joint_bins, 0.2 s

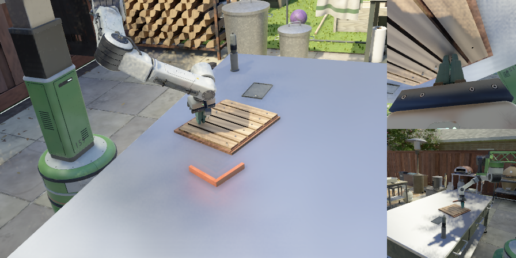R joints 57 86 -124 101 -79 59 77, 673 -7 806, -25 23 -94, -65 -76 -2, 6. Torso joints 423. Base. Camera 1344 -1214 1559, -44 75 -50, 89 45 -10

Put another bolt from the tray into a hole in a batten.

128 127 127 127 127 127 128 10 128 128 128 128
